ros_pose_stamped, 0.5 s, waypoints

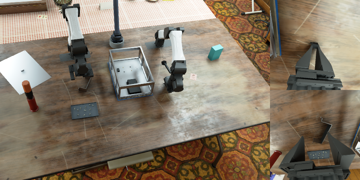R 294 -300 844, -1 0 -100, 1 100 0, 75. L 431 212 775, -18 0 -98, 1 100 0, 15. Camera 1401 -410 2071, -58 25 -78, 29 95 9
right_pose: {position: {x: 0.2943, y: -0.2997, z: 0.8439}, orientation: {x: -0.003, y: -1.000, z: 0.001, w: 0.003}}
right_gripper: {position: 0.0750}
left_pose: {position: {x: 0.4314, y: 0.2124, z: 0.7745}, orientation: {x: -0.007, y: -0.996, z: 0.001, w: 0.088}}
left_gripper: {position: 0.0145}

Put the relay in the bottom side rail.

right_pose: {position: {x: 0.2943, y: -0.2998, z: 0.8439}, orientation: {x: -0.003, y: -1.000, z: 0.001, w: 0.003}}
left_pose: {position: {x: 0.4307, y: 0.2210, z: 0.7856}, orientation: {x: -0.032, y: -0.997, z: 0.032, w: 0.064}}
left_gripper: {position: 0.0110}
